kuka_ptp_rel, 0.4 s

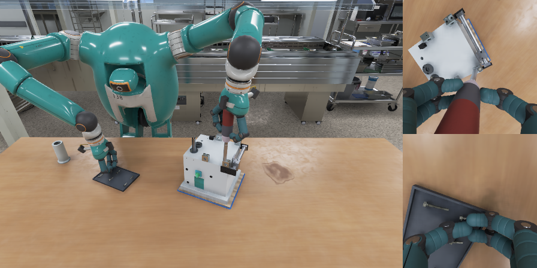R joints 103 38 -112 104 -86 45 80, 375 -39 5, -11 12 -99, -99 -5 11, 0, tips 0 -6 129, 12 4 129, -12 4 130. L joints 122 75 -116 71 -55 85 45, 522 396 264, -12 -8 -99, 83 54 -15, 21, tips 0 19 128, 12 -16 130, -12 -21 129. Torso joints 459. Base. Camera 1057 323 607, -84 0 -54, 0 100 0

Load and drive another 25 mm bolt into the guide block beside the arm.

R: PTP_REL {A1 1.01, A2 0.85, A3 0.57, A4 0.98, A5 0.84, A6 0.79, A7 -0.11}
L: PTP_REL {A1 -0.18, A2 0.05, A3 0.01, A4 0.17, A5 -0.04, A6 -0.27, A7 0.03}
L: GRIP(6.1)
L: SET_middle({middle_x 0.0, middle_y 0.5, middle_z -1.4})
